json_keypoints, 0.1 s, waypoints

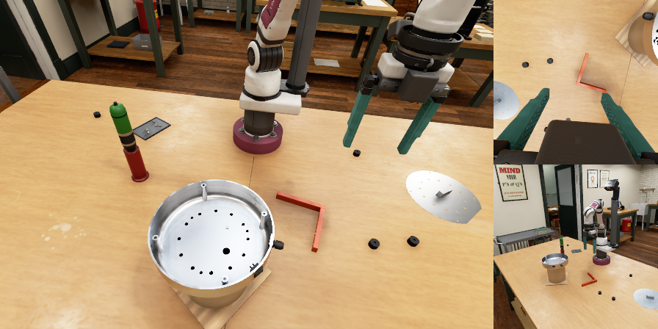R 352 216 294, 0 0 -100, -2 -100 0, 80. Camera 715 33 552, -72 -6 -69, -13 99 5
{"arm": {"points": [352.0, 215.0, 413.9, 352.9, 265.5, 294.1, 351.2, 165.5, 293.7]}}

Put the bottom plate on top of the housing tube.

{"arm": {"points": [324.3, 264.6, 379.9, 329.6, 308.5, 260.3, 315.6, 223.2, 259.6]}}
